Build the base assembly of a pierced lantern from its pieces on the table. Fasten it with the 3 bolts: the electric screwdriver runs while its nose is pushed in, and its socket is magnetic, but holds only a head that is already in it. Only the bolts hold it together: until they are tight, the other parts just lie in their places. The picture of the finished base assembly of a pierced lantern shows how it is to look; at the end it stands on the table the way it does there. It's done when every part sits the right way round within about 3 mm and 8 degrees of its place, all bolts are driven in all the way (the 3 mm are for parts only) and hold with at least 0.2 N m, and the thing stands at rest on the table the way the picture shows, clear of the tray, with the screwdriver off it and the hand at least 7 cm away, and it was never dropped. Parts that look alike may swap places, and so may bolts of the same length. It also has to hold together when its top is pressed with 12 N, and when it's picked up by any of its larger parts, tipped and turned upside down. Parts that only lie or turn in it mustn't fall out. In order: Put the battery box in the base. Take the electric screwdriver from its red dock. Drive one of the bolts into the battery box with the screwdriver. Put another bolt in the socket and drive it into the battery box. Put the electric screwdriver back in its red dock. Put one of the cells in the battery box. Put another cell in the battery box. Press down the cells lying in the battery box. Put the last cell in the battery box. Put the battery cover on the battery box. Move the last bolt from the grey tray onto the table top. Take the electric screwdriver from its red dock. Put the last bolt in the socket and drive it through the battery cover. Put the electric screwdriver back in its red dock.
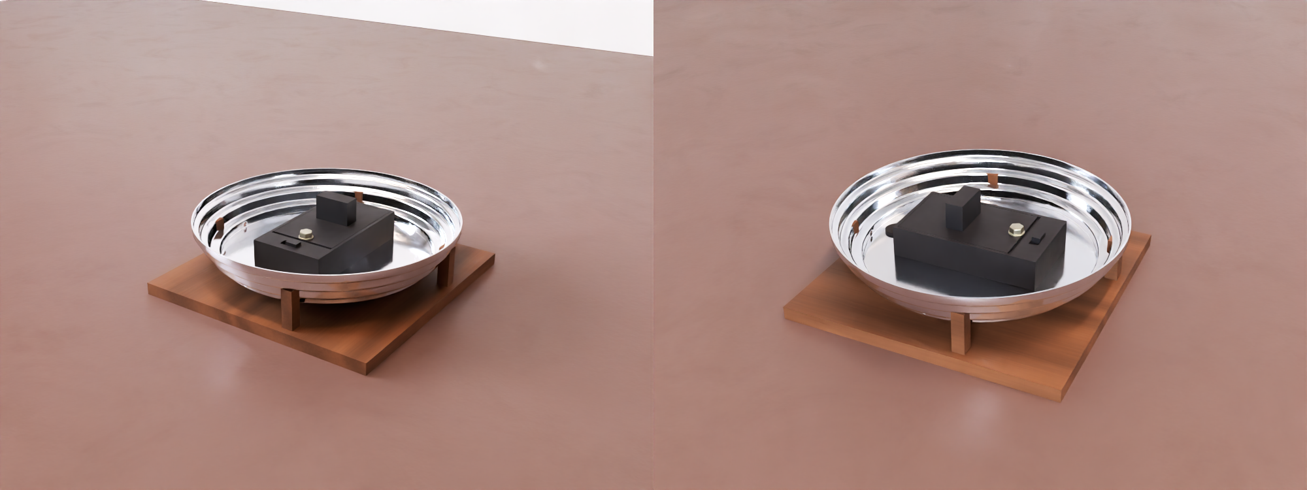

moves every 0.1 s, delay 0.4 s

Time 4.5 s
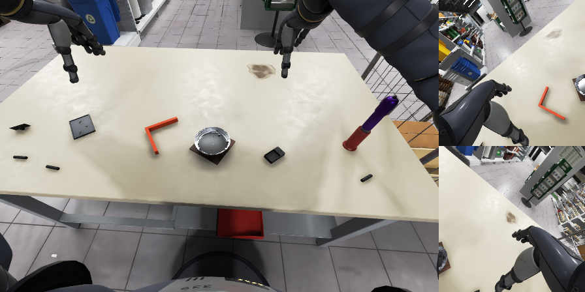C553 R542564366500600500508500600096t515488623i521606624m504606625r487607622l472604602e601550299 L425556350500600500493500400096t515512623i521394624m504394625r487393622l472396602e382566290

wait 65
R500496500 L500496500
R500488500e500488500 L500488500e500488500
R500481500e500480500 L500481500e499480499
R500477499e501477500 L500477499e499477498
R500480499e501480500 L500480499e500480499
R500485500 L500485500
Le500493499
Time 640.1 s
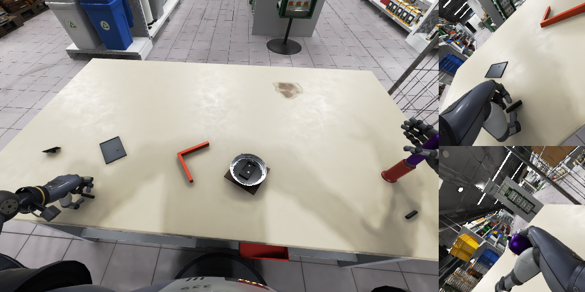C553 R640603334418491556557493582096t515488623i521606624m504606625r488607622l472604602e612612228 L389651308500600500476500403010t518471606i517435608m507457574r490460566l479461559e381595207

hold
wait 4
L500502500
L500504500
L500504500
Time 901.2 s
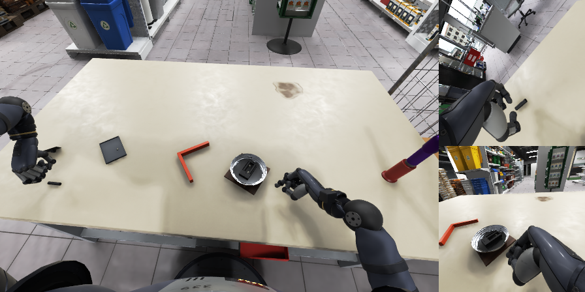C553 R548638311433573516514492599000t521544580i517547624m506543574r490540566l478539559e591622202 L357641323524597497511500599009t517471606i518436608m506457574r490460566l479461559e375567280

L501509499
L500506499
hold
hold
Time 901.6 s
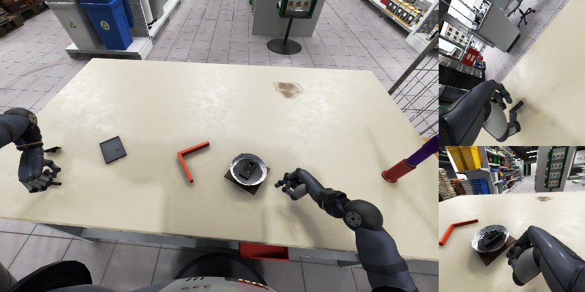C553 R548638311433573516514492599000t521544580i517547624m506543574r490540566l478539559e591622202 L358648320524597497511500599009t517471606i518436608m506457574r490460566l479461559e375568279

hold
hold
hold
hold
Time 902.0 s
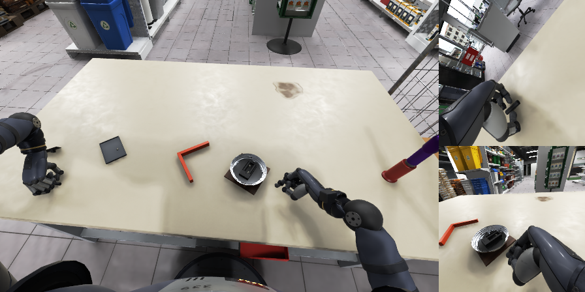C553 R548638311433573516514492599000t521544580i517547624m506543574r490540566l478539559e591622202 L358651320524597497511500599009t517471606i518436608m506457574r490460566l479461559e375569280

hold
L500501500
L500502500
L501503500
L500503500i499499500
L500502500
hold
Li500498501
Li500498502
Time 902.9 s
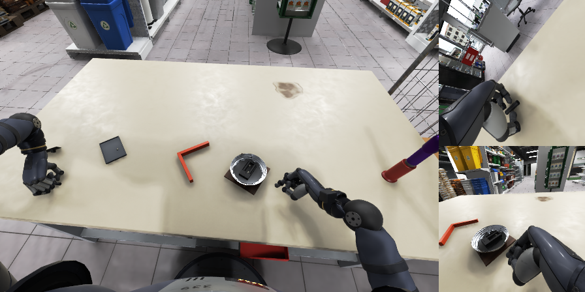C553 R548638311433573516514492599000t521544580i517547624m506543574r490540566l478539559e591622202 L358651320524597497511500599009t517471606i518436607m506457574r490460566l479461559e375570280

hold
Li499498502
hold
Li499498502e500508496
hold
Li499498502
Li499497503
hold
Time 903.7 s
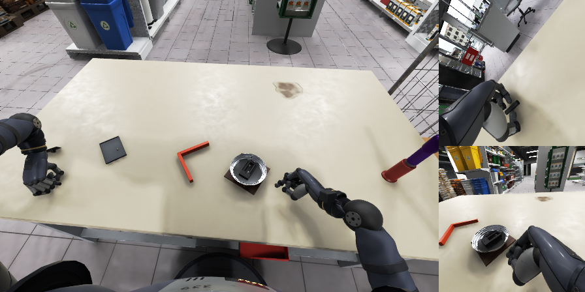C553 R548638311433573516514492599000t521544580i517547624m506543574r490540566l478539559e591622202 L358651320524597497511500599009t517471606i518436607m506457574r490460566l479461559e375571280

hold
hold
hold
hold
Li499496502
hold
Li499496503
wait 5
Li498496503
hold
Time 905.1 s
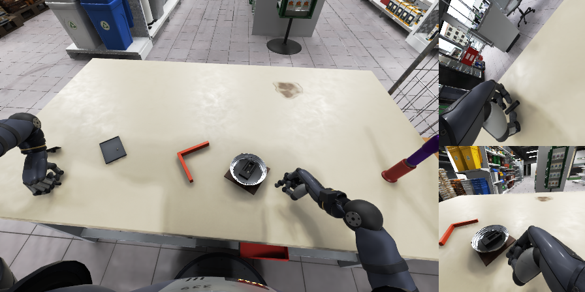C553 R548638311433573516514492599000t521544580i517547624m506543574r490540566l478539559e591622202 L358651320524597497511500599010t517471606i517434608m506457574r490460566l479461559e375572279

Li498495503
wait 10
Li498494502
hold
hold
hold
hold
Li499496503
hold
hold
hold
Li499496503
L501502500i499498501
L501501499t500497499i500502499m500500499r500500499l500500499
L501500499i501503499m501500497r500500497l500500497
Lt501496499i501504499l501500497
L500501499m500500497r500500497
Li500502499m500500497r500500497l501499498
Lt500498500i500502500m500500497l500500498
Lt500499500i500501500m500500497r500500497l500500498
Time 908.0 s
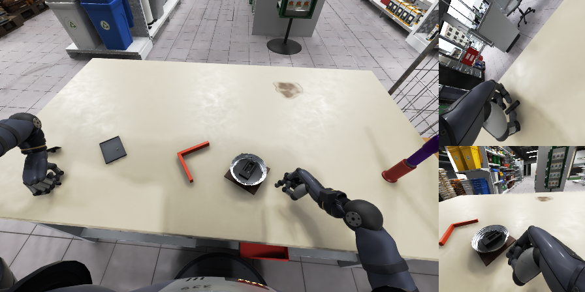C553 R548638311433573516514492599000t521544580i517547624m506543574r490540566l478539559e591622202 L358651320524597497511500599007t517468606i518437607m506457572r490460564l479461557e375571279

L500499499t500498500i500502500m500500497r500499498l500499498
Lm500499498
Lt500498500i500502500m500499498r499499499l500499499
L500500499t500498499i500502500r499499499l500499499
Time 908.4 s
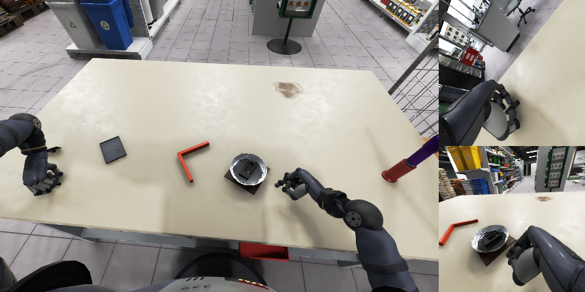C553 R548638311433573516514492599000t521544580i517547624m506543574r490540566l478539559e591622202 L358651319524597497511500599002t518466605i518439606m507457568r491460561l479461555e375571279

hold
Lt500498499r500499499
Li500502500r500499499
Lt500499500
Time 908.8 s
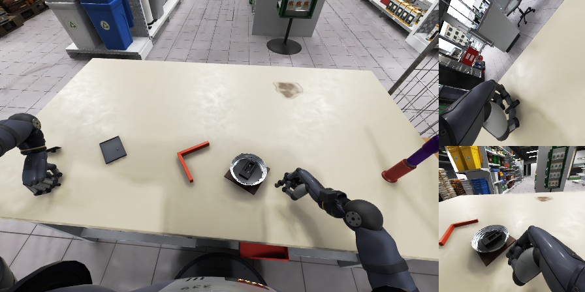C553 R548638311433573516514492599000t521544580i517547624m506543574r490540566l478539559e591622202 L358651319524597497511500599001t518464605i518441606m506456565r490459559l479459553e375571278

Lt500500501i500501500m500500501r500500501l500501501
Lm500500502r500500502l500501502
Lt500501501m500500503r500501503l500501503
Li500499500m500500504r500501503
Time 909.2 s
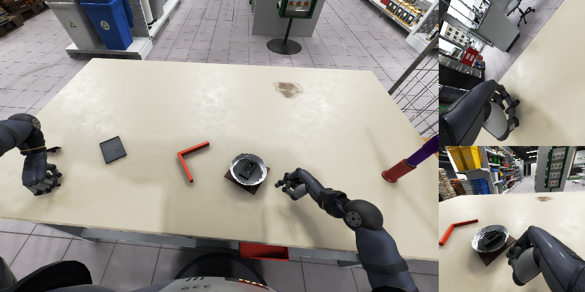C553 R548638311433573516514492599000t521544580i517547624m506543574r490540566l478539559e591622202 L358651319524597497511500599000t518463605i518442607m506456565r490458558l479459552e375571278

Lr500501503l501501502
Lm500500503l501501502
Lr500500502
Lm500500502l500500502
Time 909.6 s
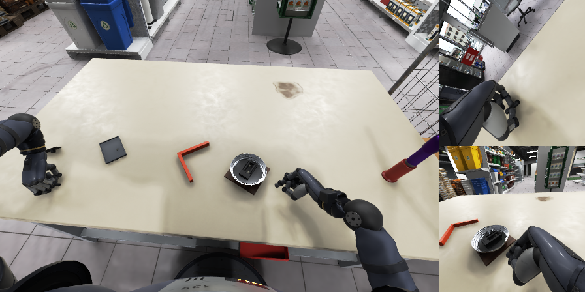C553 R548638311433573516514492599000t521544580i517547624m506543574r490540566l478539559e591622202 L358651319524597497511500599000t518464606i518442607m506456567r490458560l478460554e375571278

hold
Lm500500502r500500501
hold
hold
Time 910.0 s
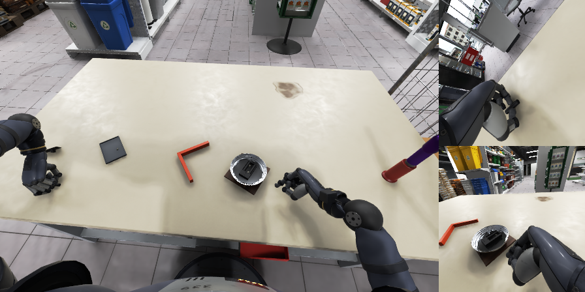C553 R548638311433573516514492599000t521544580i517547624m506543574r490540566l478539559e591622202 L358651319524597497511500599001t518464606i518441607m507456571r490459563l479461557e375571278

Li500501500
Lm500500499
Lr500500499l500500499
hold
hold
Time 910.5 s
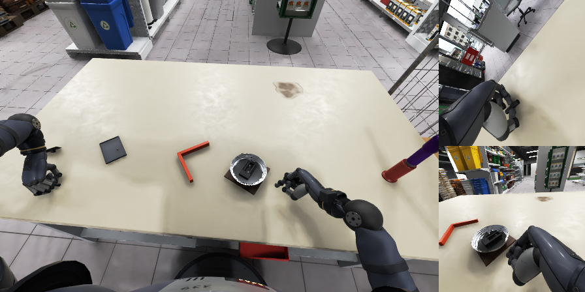C553 R548638311433573516514492599000t521544580i517547624m506543574r490540566l478539559e591622202 L358651319524597497511500599001t518465606i518441607m507456573r490459564l479461558e375571278

hold
Lr500500501l500500501
Lm500500501
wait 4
Lr500500501
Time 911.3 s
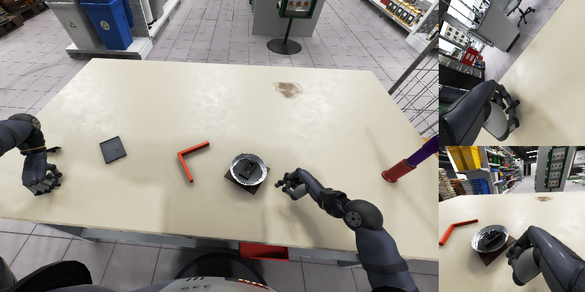C553 R548638311433573516514492599000t521544580i517547624m506543574r490540566l478539559e591622202 L358651319524597497511500599001t518465606i518441607m507456573r490459565l478461558e375571278

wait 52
L499500501
L499500502
L500500502
L500500502
hold
hold
hold
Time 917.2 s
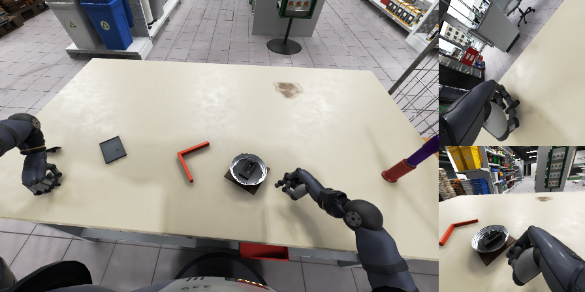C553 R548638311433573516514492599000t521544580i517547624m506543574r490540566l478539559e591622202 L358651319524597497511500599001t518465606i518441607m507456573r490459565l478461558e375571279

hold
hold
hold
hold
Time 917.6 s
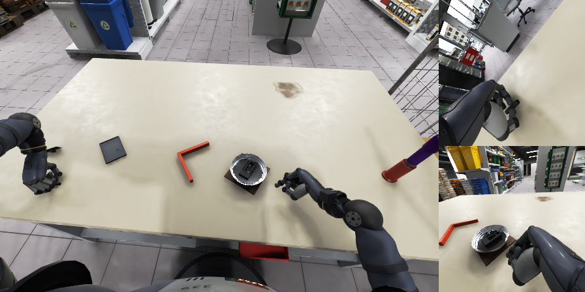C553 R548638311433573516514492599000t521544580i517547624m506543574r490540566l478539559e591622202 L358651320524597497511500599001t518465606i518441607m507456573r490459565l478461558e375572279

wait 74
Li500499500m500500501
Lt500502500i500498500l501500501
Lt500503500i500497500m500500502r500500501
hold
hold
hold
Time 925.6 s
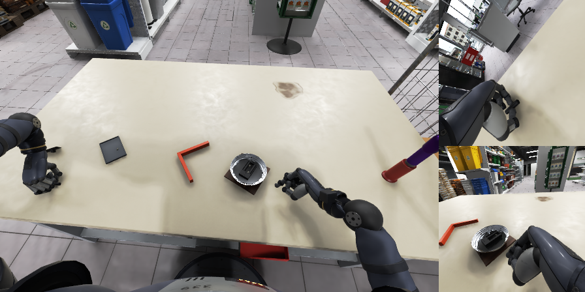C553 R548638311433573516514492599000t521544580i517547624m506543574r490540566l478539559e591622202 L358651320524597497511500599001t518465606i518441607m507456573r490459565l478461558e375572279

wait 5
Lt500499500
Lt500497499i500502500m500500498r500500498l500500499
Li500503499m500500497r500500497l500500497
Lt500497499m500500497
Lt500497499i500502499m500500497r500500497l500500497
Lm500500497r500500497l500500498
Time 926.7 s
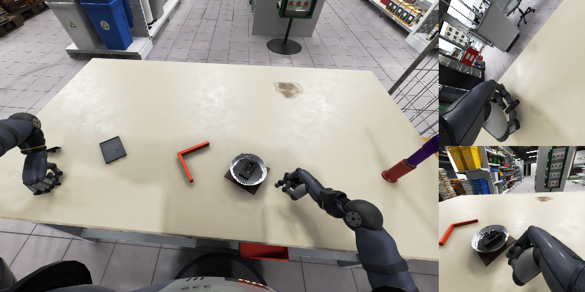C553 R548638311433573516514492599000t521544580i517547624m506543574r490540566l478539559e591622202 L358651320524597497511500599004t518467606i518439607m507456574r490459566l479461559e375572279

Lm500500497l500500498
Li500502500m500500497r500500497l500499498
Lm500500497l500499498
Lt500499500m500500497r500499498
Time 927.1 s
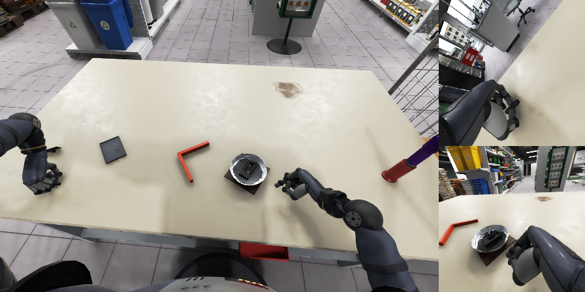C553 R548638311433573516514492599000t521544580i517547624m506543574r490540566l478539559e591622202 L358651320524597497511500599000t518464605i518441606m507456571r490459562l479461556e375572279

Li500501500l500499499
Lt500500501m499500500r500499500l500500501
Lm500500502r500500502
Li500500501m500500503r500500503l500501503
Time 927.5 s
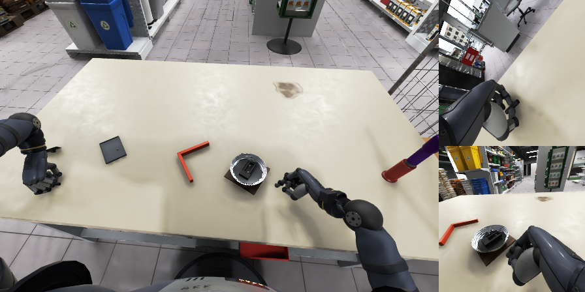C553 R548638311433573516514492599000t521544580i517547624m506543574r490540566l478539559e591622202 L358651320524597497511500599000t518463605i518442607m507456566r490459559l479460553e375572279

Lm500500504
L500500501r500501502l501501502
Lt500501500m500500503r500501502l501500502
Li500500499
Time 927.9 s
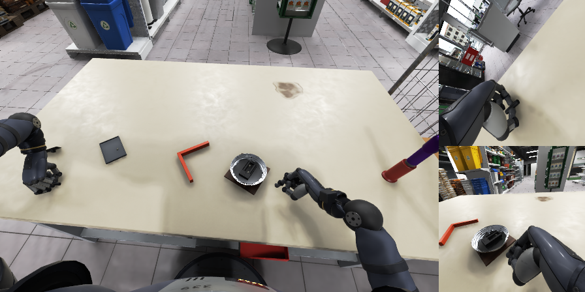C553 R548638311433573516514492599000t521544580i517547624m506543574r490540566l478539559e591622202 L358651320524597497511500599000t518464606i518442607m507456567r490459560l478460554e375572279

Lm500500502r500500502
Ll500500501
hold
Li500500501m500500501
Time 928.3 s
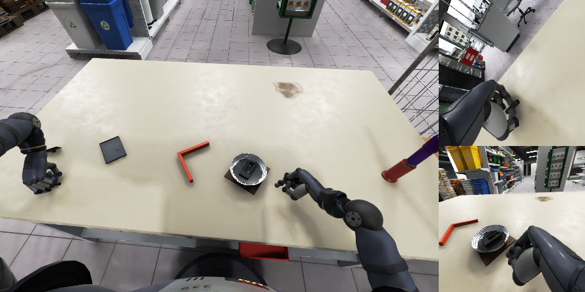C553 R548638311433573516514492599000t521544580i517547624m506543574r490540566l478539559e591622202 L358651320524597497511500599000t518464606i518441608m506456571r490460563l479460557e376572279

hold
hold
hold
hold
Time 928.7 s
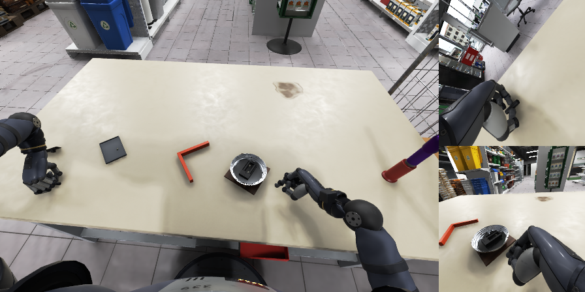C553 R548638311433573516514492599000t521544580i517547624m506543574r490540566l478539559e591622202 L358651320524597497511500599001t518465606i518441607m506457572r490460564l479460558e376572279

Lr500500501
hold
hold
Ll500501501
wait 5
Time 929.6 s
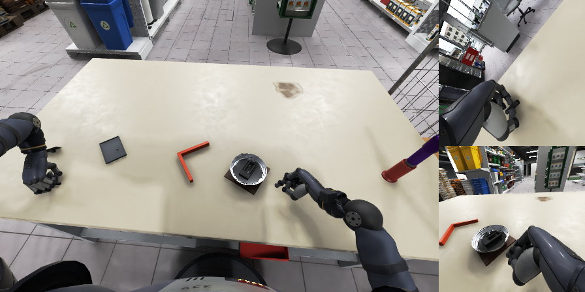C553 R548638311433573516514492599000t521544580i517547624m506543574r490540566l478539559e591622202 L358651320524597497511500599001t518465606i518441608m506457573r490460565l479461559e376572279

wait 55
Lt500498499i500501499
Lt500496498i500503498m500500498r500500497l500499498
L501500500m500500497l501500497
Lm500500497l501500497
Lm500500497r500500497l501499498
L499499499m500500497l500500498
L499496499m500500497r499500497l500500498
L500490500m500500497r499499497l500500498
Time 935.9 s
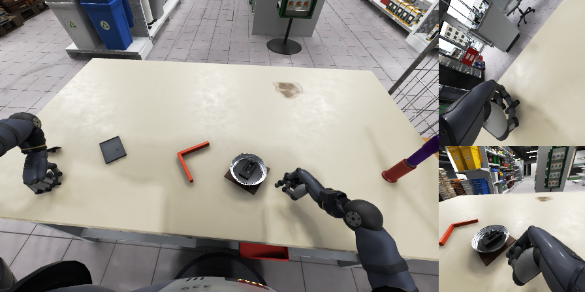C553 R548638311433573516514492599000t521544580i517547624m506543574r490540566l478539559e591622202 L358651320524597497511500599000t518463605i518442607m507457570r491460562l479461556e376572279

L500486500m500499498
L500487499m500499498l500499499
L501490500r500499499l500499499
L501494500
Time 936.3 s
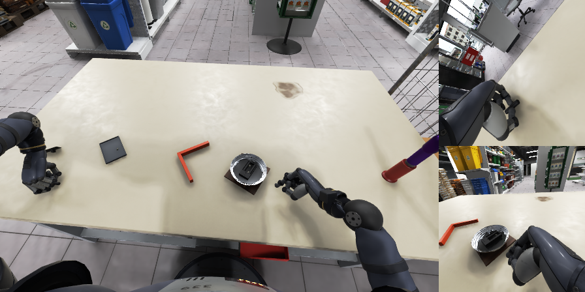C553 R548638311433573516514492599000t521544580i517547624m506543574r490540566l478539559e591622202 L358650320524597497511500599000t518463605i518442607m507456567r490460560l479461554e375571279

L500498500r500499499l500499499
hold
hold
hold
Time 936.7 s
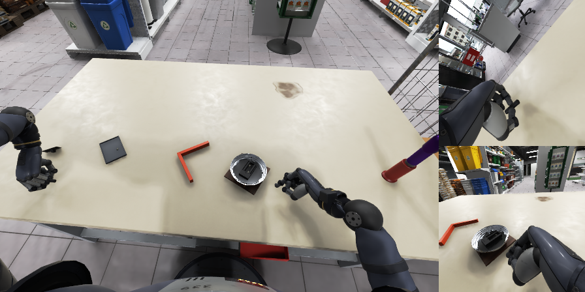C553 R548638311433573516514492599000t521544580i517547624m506543574r490540566l478539559e591622202 L358645320524597497511500599000t518463605i518442607m507456564r490458558l478459552e373569277

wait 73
Lt501498500
hold
hold
hold
Lt500497499i500503499
hold
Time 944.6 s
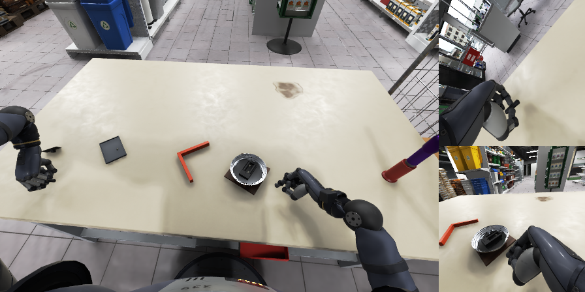C553 R548638311433573516514492599000t521544580i517547624m506543574r490540566l478539559e591622202 L358645320524597497511500599000t518463606i518442607m507456564r490458557l478459552e373569277

hold
hold
hold
hold
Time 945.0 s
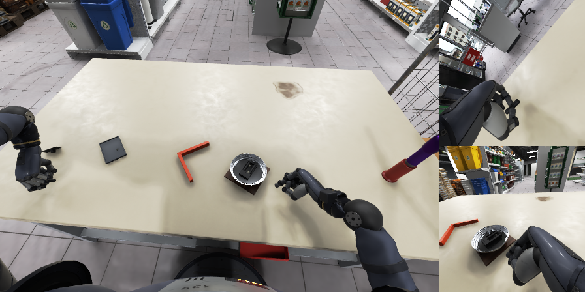C553 R548638311433573516514492599000t521544580i517547624m506543574r490540566l478539559e591622202 L358645320524597497511500599000t518463606i518442607m507456564r490458557l478459552e373569277

L503497500501502499500
L508495500501505497500
L513493501502509495500
L517493501502514492500
L521492502503519489500
